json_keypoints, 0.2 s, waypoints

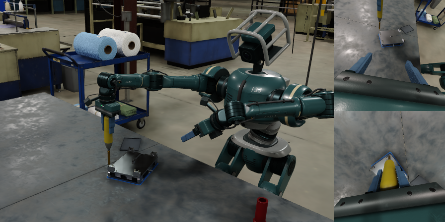R 623 -319 232, 0 0 -100, 1 -100 0, 34. L 513 48 296, 1 -78 -63, -100 -2 0, 90. Base. Camera 1440 791 816, -68 -65 -34, -70 72 3
{"right": {"points": [622.6, -318.5, 351.9, 622.4, -291.9, 231.8, 623.0, -346.1, 232.0]}, "left": {"points": [511.8, 140.9, 371.4, 458.5, 46.8, 295.8, 568.5, 48.7, 295.9]}, "base": [0.0, 0.0, 0.000]}

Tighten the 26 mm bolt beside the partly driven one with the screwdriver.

{"right": {"points": [621.6, -319.1, 346.8, 621.6, -309.2, 226.8, 621.9, -329.4, 226.8]}, "left": {"points": [511.3, 140.8, 372.0, 458.2, 46.6, 296.2, 568.2, 49.2, 295.9]}, "base": [-0.1, -0.1, 0.000]}
